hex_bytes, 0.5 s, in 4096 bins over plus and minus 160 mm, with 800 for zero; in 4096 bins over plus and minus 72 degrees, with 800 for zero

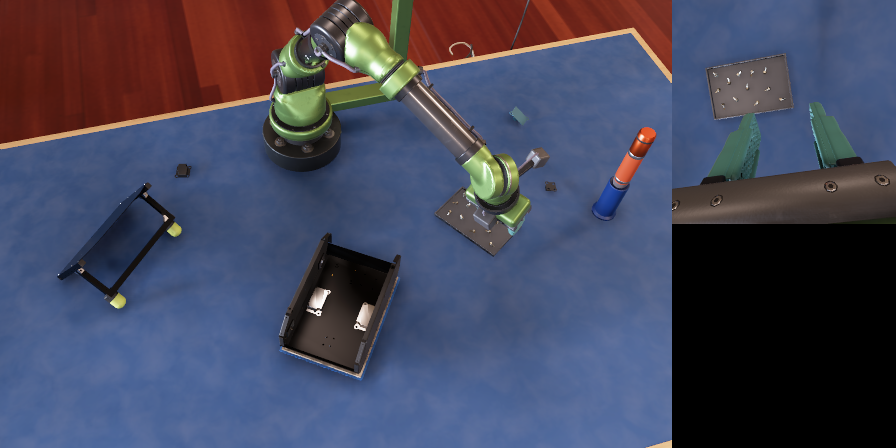R 292 944 673, 28 91 32, 74 1 -67, 51. Camera 1086, 0 82 57, 100 0 0

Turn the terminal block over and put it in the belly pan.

BDF8E2B9D9038CC6297E5
